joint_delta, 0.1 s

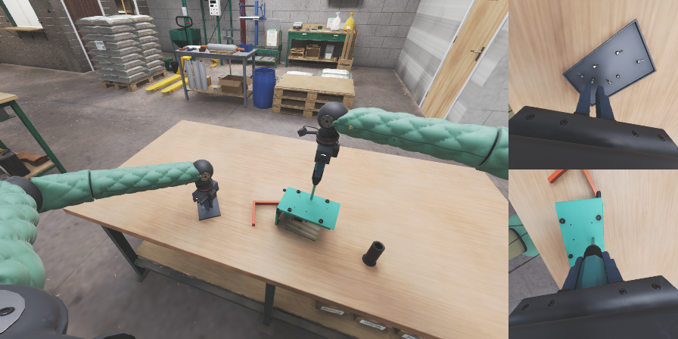R joints 89 28 -93 98 -92 86 -19, 779 -6 276, -1 1 -100, 100 -1 -1, 34. L joints 51 64 -73 106 68 -77 -62, 679 419 36, 0 0 -100, 97 -24 0, 11. Torso joints 750. Base. Camera 147 31 761, 74 24 -63, 31 -95 0

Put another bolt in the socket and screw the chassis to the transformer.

R499500500499499499499466 B500500500
